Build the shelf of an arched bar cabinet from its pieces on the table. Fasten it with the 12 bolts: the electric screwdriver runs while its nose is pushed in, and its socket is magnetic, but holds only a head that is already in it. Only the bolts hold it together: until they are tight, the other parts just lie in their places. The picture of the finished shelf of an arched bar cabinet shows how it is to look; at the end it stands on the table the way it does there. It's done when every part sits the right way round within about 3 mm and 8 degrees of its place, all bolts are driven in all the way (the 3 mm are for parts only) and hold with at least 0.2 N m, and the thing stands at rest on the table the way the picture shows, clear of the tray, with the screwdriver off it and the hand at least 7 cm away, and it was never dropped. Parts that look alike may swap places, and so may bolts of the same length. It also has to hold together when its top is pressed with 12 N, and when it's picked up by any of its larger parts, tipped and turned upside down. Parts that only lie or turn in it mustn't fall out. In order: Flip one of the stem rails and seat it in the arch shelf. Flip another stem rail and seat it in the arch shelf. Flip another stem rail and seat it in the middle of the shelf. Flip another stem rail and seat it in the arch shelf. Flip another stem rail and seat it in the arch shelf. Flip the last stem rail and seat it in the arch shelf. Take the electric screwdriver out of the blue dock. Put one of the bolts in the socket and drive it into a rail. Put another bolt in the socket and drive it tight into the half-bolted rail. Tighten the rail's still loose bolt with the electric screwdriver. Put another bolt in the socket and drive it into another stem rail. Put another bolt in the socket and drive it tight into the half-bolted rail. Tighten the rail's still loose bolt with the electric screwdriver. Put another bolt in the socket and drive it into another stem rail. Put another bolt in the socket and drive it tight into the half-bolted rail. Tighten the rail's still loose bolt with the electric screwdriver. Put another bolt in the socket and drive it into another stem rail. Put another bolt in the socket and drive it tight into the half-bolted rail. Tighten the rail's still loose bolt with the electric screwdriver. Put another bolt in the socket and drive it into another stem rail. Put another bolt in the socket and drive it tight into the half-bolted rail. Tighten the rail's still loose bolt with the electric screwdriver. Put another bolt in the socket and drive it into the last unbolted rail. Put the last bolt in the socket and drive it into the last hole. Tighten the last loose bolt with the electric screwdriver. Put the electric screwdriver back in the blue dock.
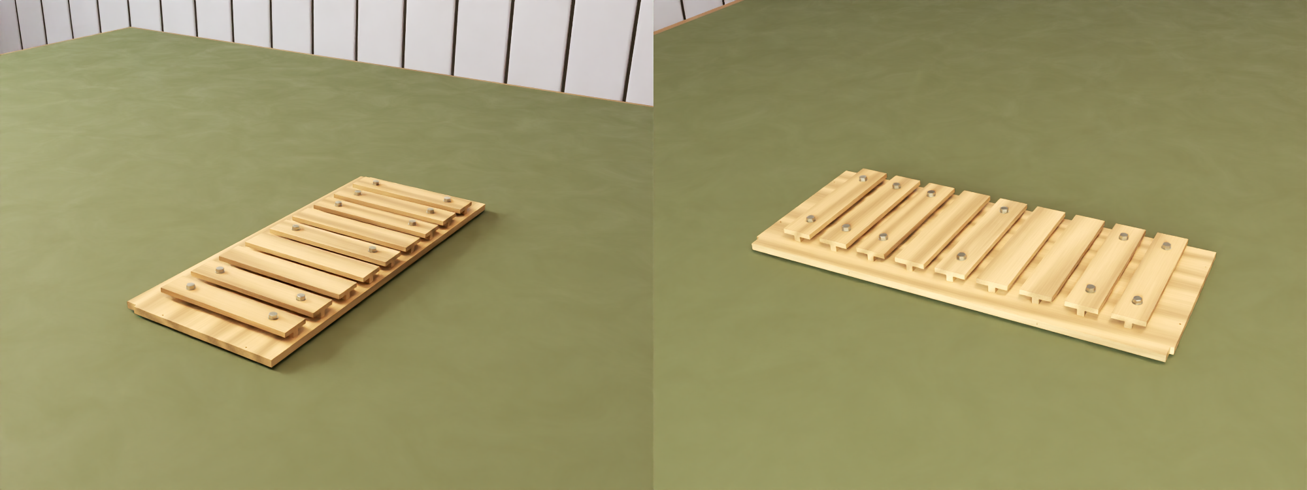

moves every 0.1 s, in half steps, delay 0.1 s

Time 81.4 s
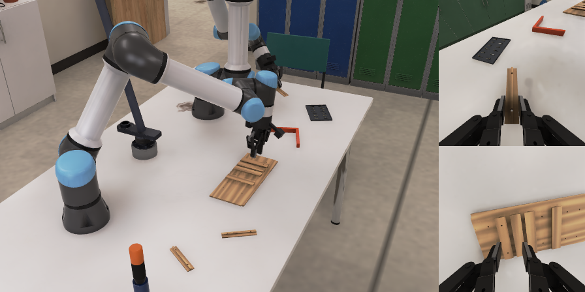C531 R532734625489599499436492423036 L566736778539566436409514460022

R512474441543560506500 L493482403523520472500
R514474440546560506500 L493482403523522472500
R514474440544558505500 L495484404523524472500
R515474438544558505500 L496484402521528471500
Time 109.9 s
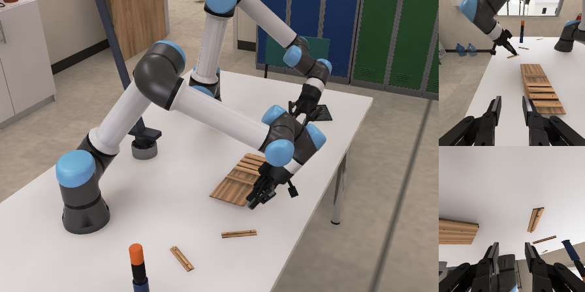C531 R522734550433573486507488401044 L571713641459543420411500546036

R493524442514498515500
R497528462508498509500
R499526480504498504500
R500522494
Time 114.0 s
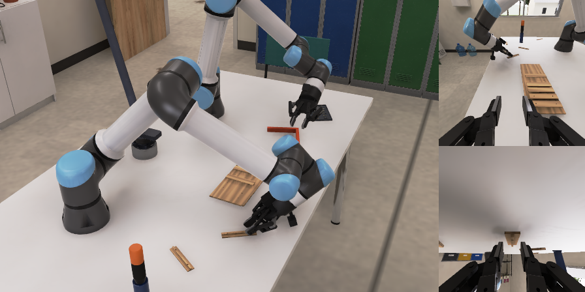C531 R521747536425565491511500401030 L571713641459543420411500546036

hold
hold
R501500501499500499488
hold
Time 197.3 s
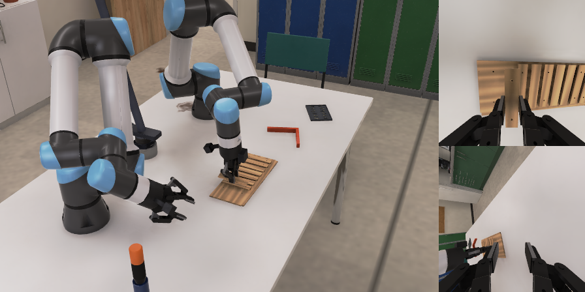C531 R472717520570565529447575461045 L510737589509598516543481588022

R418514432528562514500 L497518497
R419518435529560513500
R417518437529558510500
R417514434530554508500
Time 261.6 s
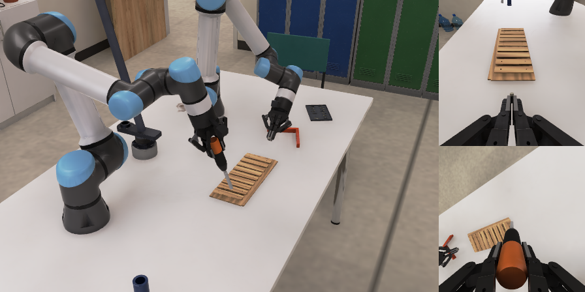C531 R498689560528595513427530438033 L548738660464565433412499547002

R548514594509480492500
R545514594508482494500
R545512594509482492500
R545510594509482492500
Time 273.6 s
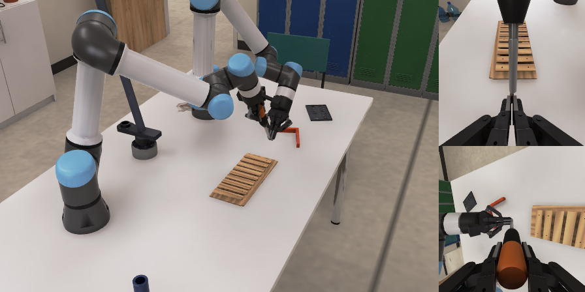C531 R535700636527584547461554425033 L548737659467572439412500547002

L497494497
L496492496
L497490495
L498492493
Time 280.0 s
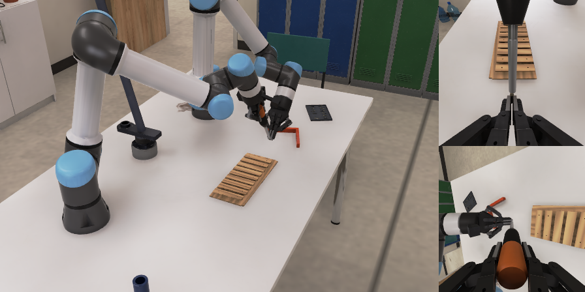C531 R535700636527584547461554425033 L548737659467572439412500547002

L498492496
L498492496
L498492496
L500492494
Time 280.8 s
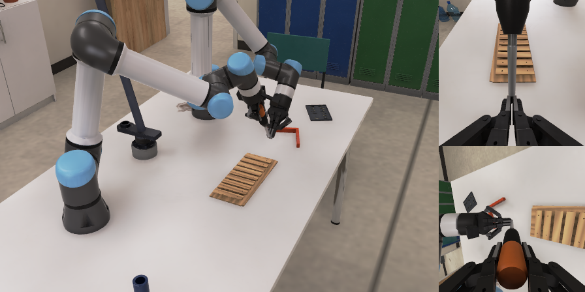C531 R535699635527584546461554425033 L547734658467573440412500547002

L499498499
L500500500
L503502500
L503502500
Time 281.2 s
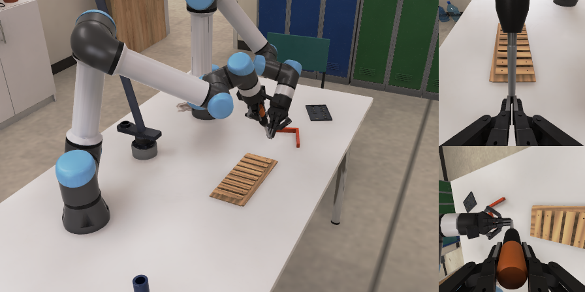C531 R535699635527584546461554425033 L547735658467573440412500547002

hold
L500500500
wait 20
L501502501
L503506503
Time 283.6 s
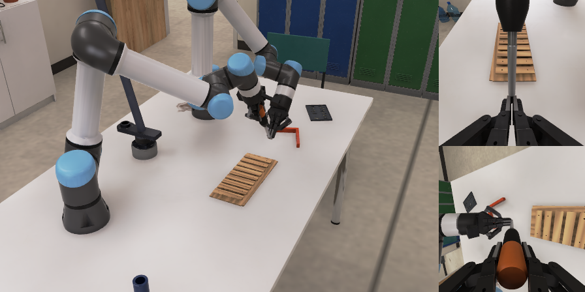C531 R535699635527584546461554425033 L548735658467572439412500548002

L503510505
L503510505
hold
L500502500
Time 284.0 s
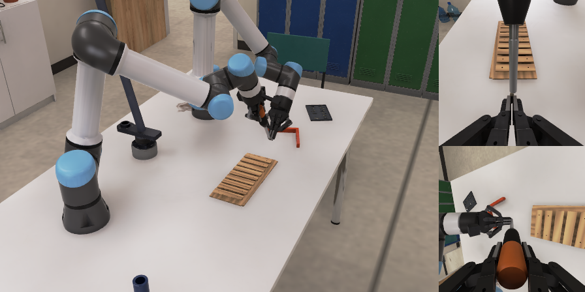C531 R535700636527584547461554425033 L548737659467572439412500547002

hold
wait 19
L499498499
L497494497
L496492496
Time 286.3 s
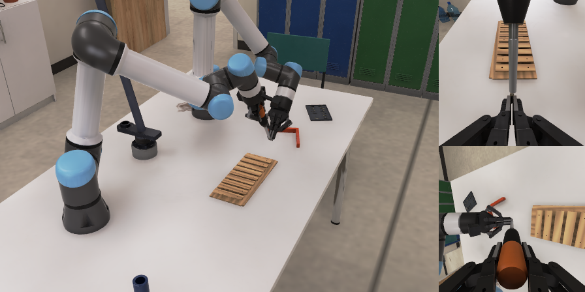C531 R535700636527584547461554425033 L548737659467572439412500547002

L496492496
L498492496
L498492496
L498492496
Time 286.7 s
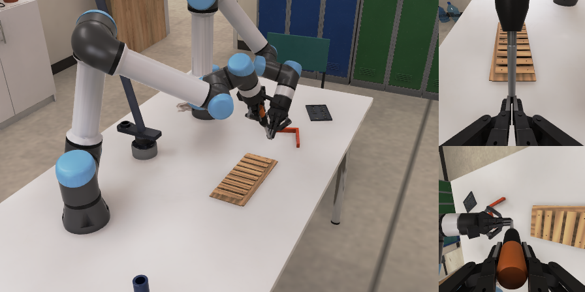C531 R535699635527584546461554425033 L548735658467572439412500547002

L498494496
L498494496
hold
L500496497
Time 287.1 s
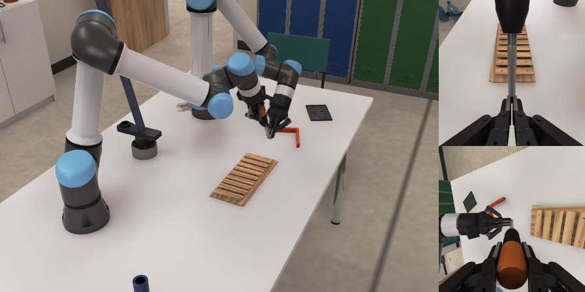C531 R535699635527584546461554425033 L547735658467573440412500547002

L501500499
L500502500
L500502500
L500502500
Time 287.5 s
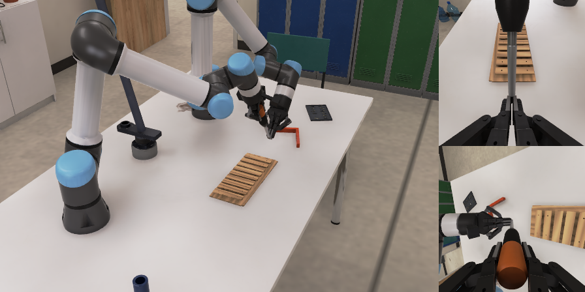C531 R535699635527584546461554425033 L547735658467572439412500547002

hold
L500500500
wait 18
L500500500
L501504501
L502508504
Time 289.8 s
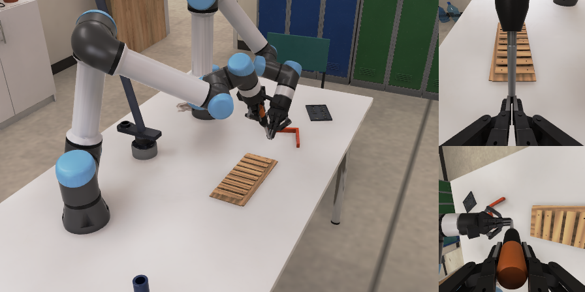C531 R535700635527584546461554425033 L547736658467572439412500547002

L503510505
L503508505
hold
hold
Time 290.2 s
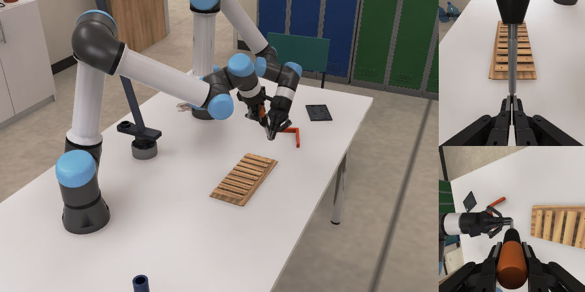C531 R535700636527584547461554425033 L548737659467572439412500547002

hold
hold
L499502499
hold
L500500500
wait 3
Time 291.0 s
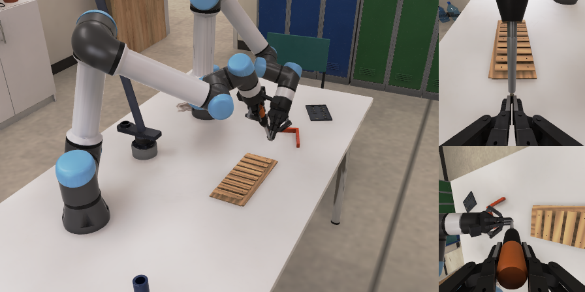C531 R535700636527584547461554425033 L548738659467572439412500547002

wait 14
R499494499
R498490496
R497488492
R493486483 L500500500506500500500
R484482470500498500500 L499502499513504498500
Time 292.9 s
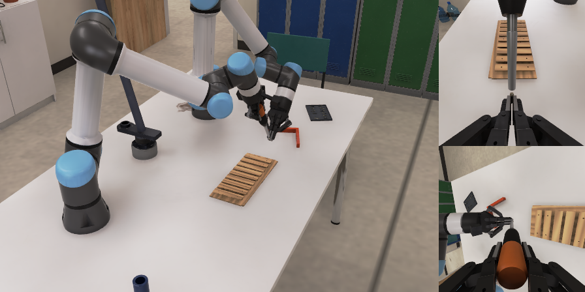C531 R535698635527584547461554425033 L548738659467572439412500547002

R476478455 L499506499524506497500
R468478437500498500500 L497510497539510492500
R460480421 L496512496550510486500
R457480410 L496512496555506477500
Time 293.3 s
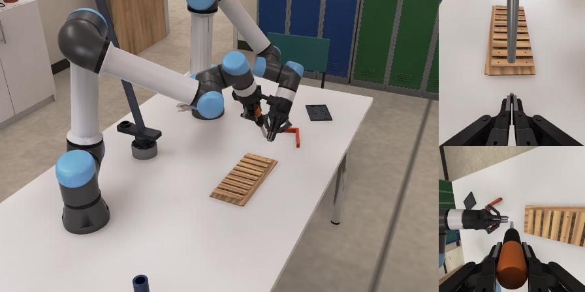C531 R529694625527584547462554425033 L547739659466582454414493551002

R458482406499500501500 L498512496554502470500
R461484417 L498510496545498465500
R467486432 L500510494535496464500
R476490455500502500500 L498508496524496470500
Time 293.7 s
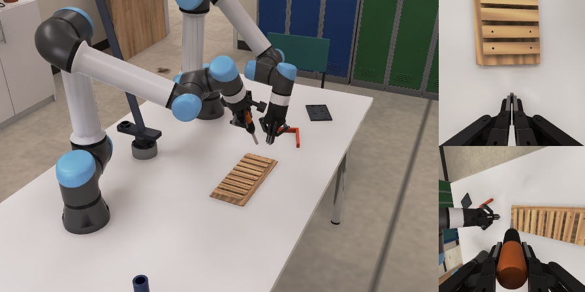C531 R520691606527584547462554425033 L547742658484598489414492549002

R487494472 L498504496515498481500
L499502499505498491500
hold
R500498500
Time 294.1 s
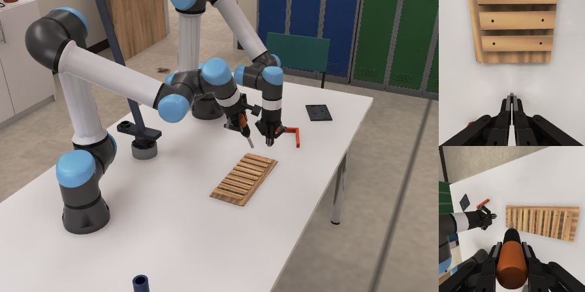C531 R517690600527584547461554425033 L547743657500600501412499547002

hold
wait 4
L500502500
L500508500
L501516501
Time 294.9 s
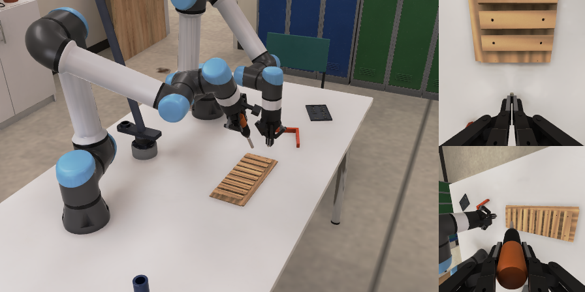C531 R517690600527584546461554425033 L547743657500600501412499547002

L501522499
L500524500
L500518500
L499512501
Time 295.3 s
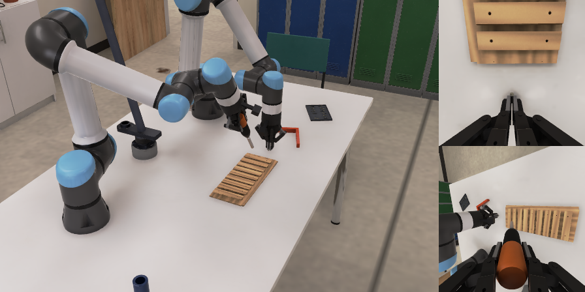C531 R517690600527584546461554425033 L547748657500600501412499547002

L499506499
L499504499
hold
L499500501500500500514
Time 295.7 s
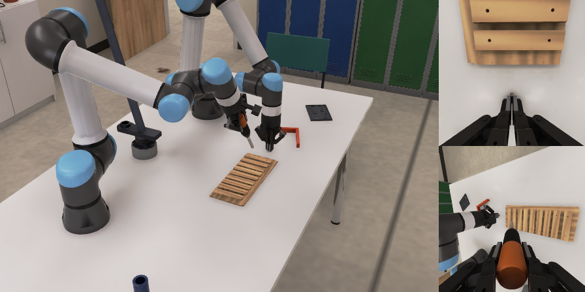C531 R517690600527584546461554425033 L547749657500600501412499547002

L499500501500500500503
hold
hold
hold
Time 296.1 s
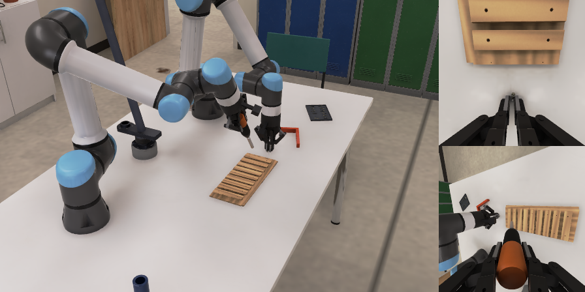C531 R517690600527584546461554425033 L547749657500600501412500547008

hold
hold
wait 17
L501496499
L501488499
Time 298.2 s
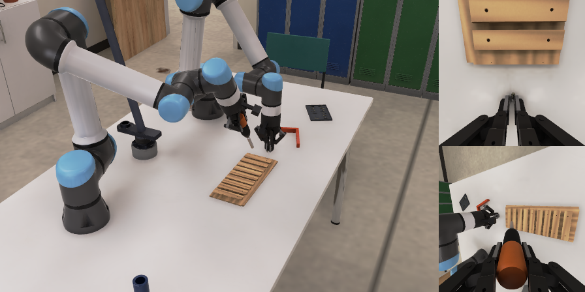C531 R517690600527584546461554425033 L547749657500600501412500547008

L500480500
L501472501
L502472504
L505478510
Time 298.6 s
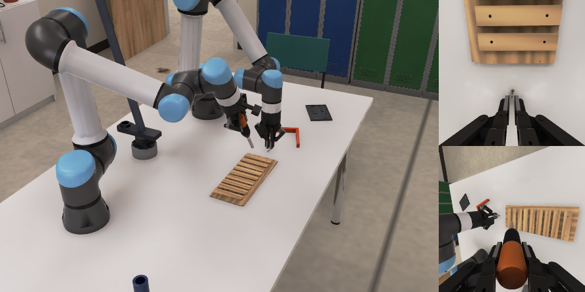C531 R517690600527584546461554425033 L547745657500600501412500547008

L506486511
hold
hold
hold
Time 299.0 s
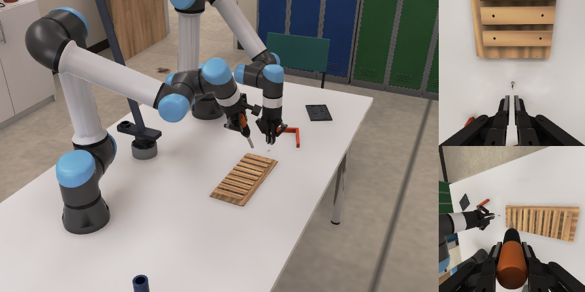C531 R517690600527584546461554425033 L548742659500600500412500547008

hold
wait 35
L499502499500502500500
L499508499500504500500
L497518497500506500500
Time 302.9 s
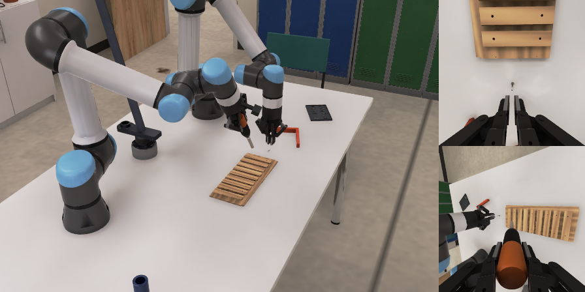C531 R517690600527584546461554425033 L548742659500600501412500548008

L497524495500506500500
L497526495500506500500
L499522499
L499514501
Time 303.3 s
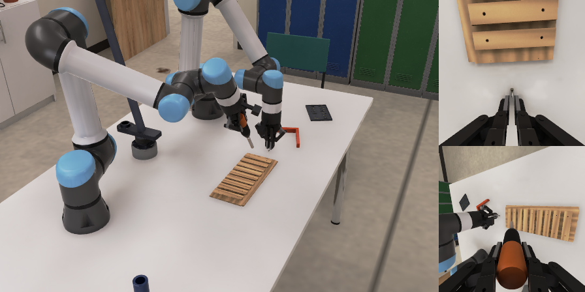C531 R517690600527584546461554425033 L547747658500600501414499551008

L499510501
L500506500
L499502499
L497500497
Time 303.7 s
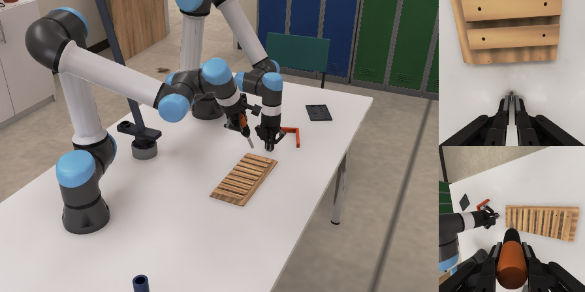C531 R517690600527584546461554425033 L547749658500600501414499551008

L496500496
L496500496500502500500
L497502497
hold
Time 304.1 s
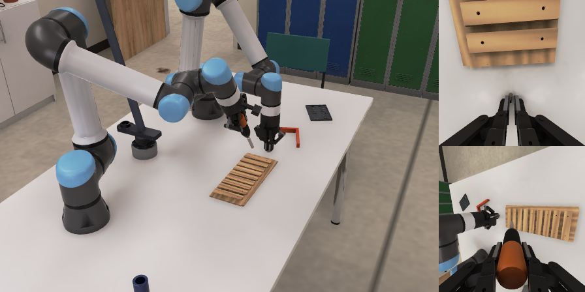C531 R517690600527584546461554425033 L546749657500600501415499552008

hold
L500502500500500500492
hold
hold
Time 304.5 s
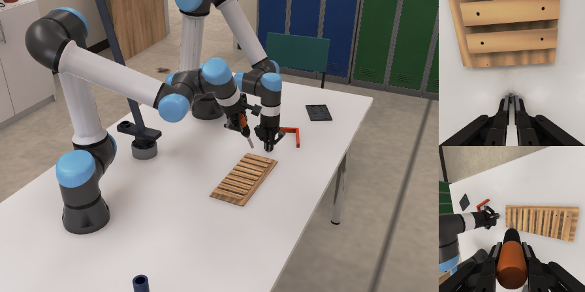C531 R517690600527584546461554425033 L546749657500600501415500552002

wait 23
L500500500
R505500510 L500496500
R511504521 L500488500
R518510537500498500500 L500478500499500504500
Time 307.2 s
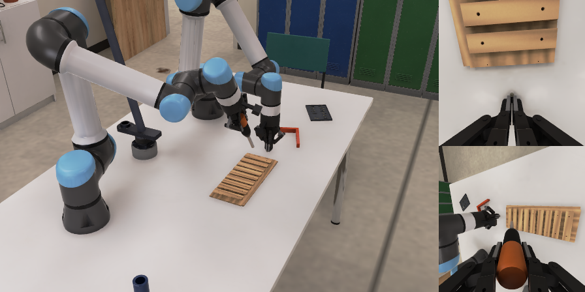C531 R518690601527584546461554425033 L546748657500600501415499552002

R524516554 L500472503495502509500
R532520566 L503474505488502519500
R538520574 L505478507482504529500
R538522577 L505488510472504537500
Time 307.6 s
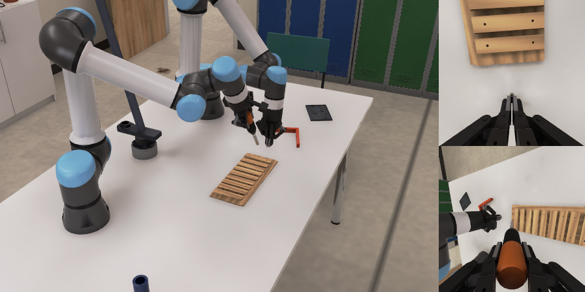C531 R524694613526585546461553425033 L546743658490599495416494554002

R538520577503500497500 L505496512461500540500
R535516572 L505502512450494538500
R530512565504502498500 L508502512442490531500
R524508548 L509496508443486522500
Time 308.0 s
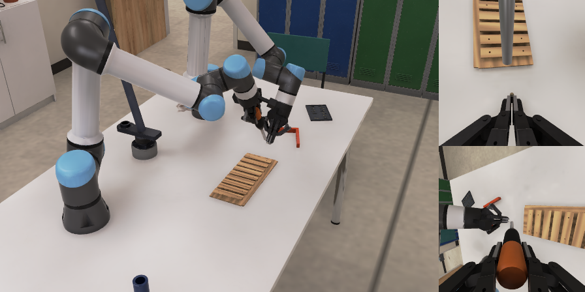C531 R532698629526584547462554425033 L547742660465587466418488556002

R516506530 L507492504450484514500
R508500515 L503488500464486508500
L500486497476488503500
L498486496486494501500
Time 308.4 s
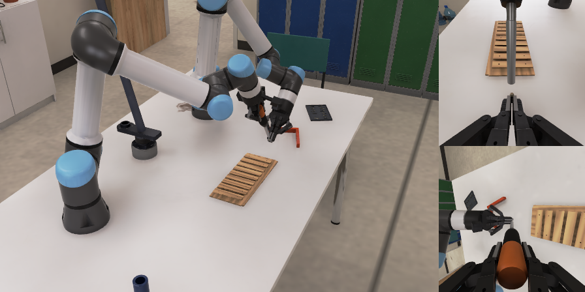C531 R535699635527584548461555426033 L548740661462567436413498549002

L497488497494498500500
L497494497
R500498500
L500500500
